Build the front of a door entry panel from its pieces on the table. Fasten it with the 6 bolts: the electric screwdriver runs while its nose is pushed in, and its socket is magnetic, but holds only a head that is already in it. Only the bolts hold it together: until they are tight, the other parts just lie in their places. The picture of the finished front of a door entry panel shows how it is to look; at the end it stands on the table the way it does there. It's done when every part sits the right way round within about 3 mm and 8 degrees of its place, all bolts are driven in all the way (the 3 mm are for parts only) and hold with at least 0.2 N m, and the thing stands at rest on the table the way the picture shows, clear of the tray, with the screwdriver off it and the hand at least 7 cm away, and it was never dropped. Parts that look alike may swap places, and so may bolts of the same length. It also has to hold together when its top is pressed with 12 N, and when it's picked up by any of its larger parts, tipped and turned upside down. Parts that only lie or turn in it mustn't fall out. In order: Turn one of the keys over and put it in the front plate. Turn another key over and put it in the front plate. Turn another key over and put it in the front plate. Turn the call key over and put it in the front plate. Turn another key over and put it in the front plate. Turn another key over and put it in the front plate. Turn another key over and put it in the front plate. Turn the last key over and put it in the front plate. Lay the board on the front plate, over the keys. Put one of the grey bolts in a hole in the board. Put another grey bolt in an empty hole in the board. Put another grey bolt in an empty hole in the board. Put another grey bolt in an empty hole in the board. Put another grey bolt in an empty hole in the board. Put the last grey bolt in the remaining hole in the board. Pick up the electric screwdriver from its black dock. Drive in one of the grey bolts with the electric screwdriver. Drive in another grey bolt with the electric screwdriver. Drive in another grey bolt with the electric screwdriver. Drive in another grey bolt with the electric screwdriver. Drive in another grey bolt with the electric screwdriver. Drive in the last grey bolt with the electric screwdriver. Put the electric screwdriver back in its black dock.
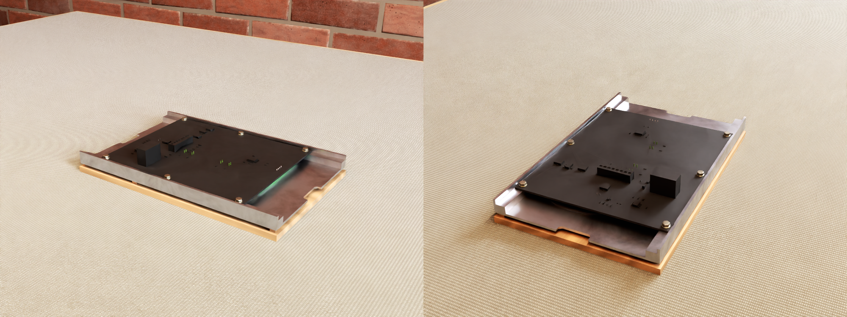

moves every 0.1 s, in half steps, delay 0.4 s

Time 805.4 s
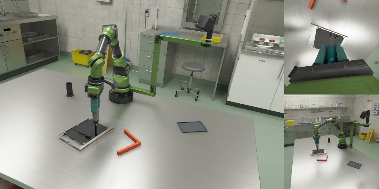C527 R456632469495600501493501400031e464556544

hold
hold
hold
hold
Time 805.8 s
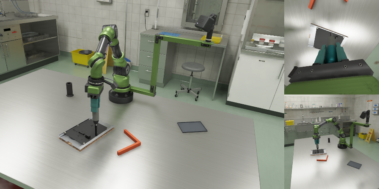C527 R456632469495600501493501400031e464556544

hold
hold
R500504500
R500498500
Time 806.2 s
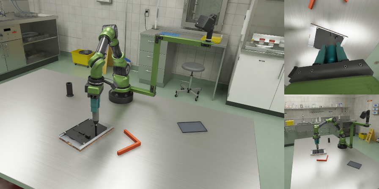C527 R456632469495600501493501400031e464556544

R500498500
R500500500
hold
hold
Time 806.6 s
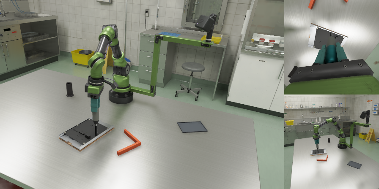C527 R456631469495600501493501400031e464556544

hold
hold
hold
hold
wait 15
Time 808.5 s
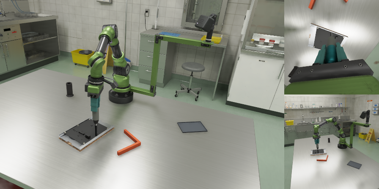C527 R456631469495600501493501400031e464556544

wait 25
R492502500500500494500
R484502500499500487500
R477502500498500483500
R473502499499500479500
R469504498500500477500
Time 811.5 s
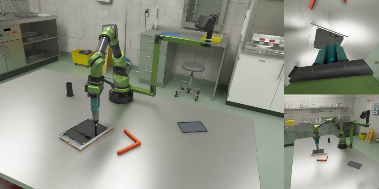C527 R456631469497600501493501400031e463556544

R469504500499500475500
R467506499499500475500
R467508499501500475500
R469508498501500475500
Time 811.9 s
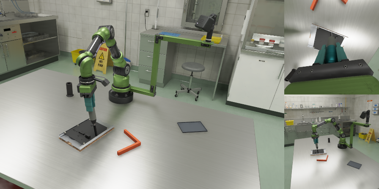C527 R450632469512599501493502400031e457559543

R471508500500500477500
R477504500498500483500
R484498500499500489500
R495488496500502500500
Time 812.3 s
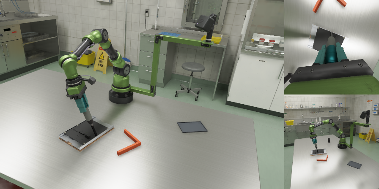C527 R443634469531595501494503400031e448564541

R504480493499502510500
R509470482501500519500
R507464469501500527500
R504468454500500531500
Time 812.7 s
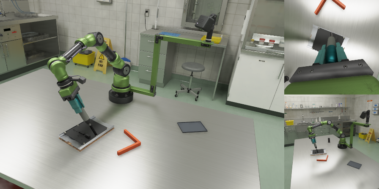C527 R439633468538592501494504400031e444567540

R502478447499500535500
R505490450499500533500
R509498459498500529500
R507502473498500522500
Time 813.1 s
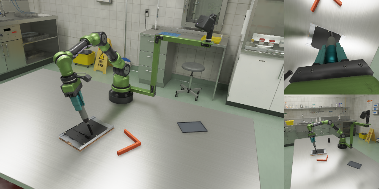C527 R441627462520598501493503400031e451566536

R506502485498500514500
R502500494500500506500
hold
R500498500
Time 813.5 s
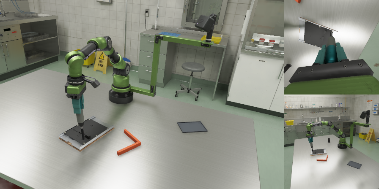C527 R442626453498600501493500400031e458570529

hold
hold
hold
hold
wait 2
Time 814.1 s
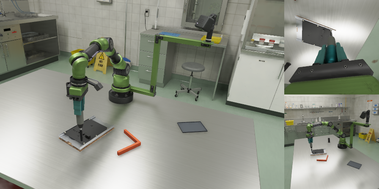C527 R443627452495600501493500400031e459570528

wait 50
R502500501500506500500
R504502501500516500500
R506504500500528500500
R508504500500538500500
R510504501500542500500
R508504500500536500500
R506502500500524500500
R504500501500512500500
